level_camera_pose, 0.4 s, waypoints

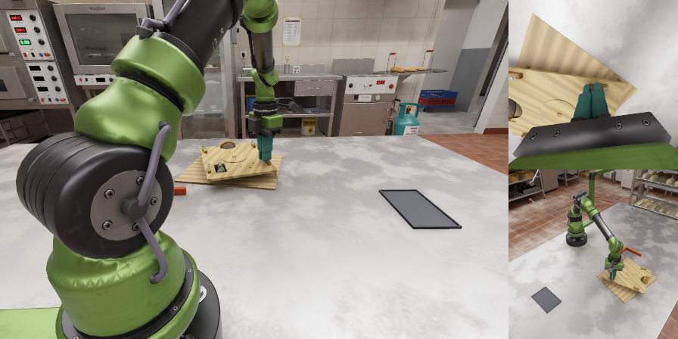R 28 256 640, 0 100 1, 57 0 -82, 6. Camera 314, -1 43 90, 100 1 0
R507564410500600501557500418006

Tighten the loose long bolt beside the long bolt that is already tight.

R507564411500600500504500400006
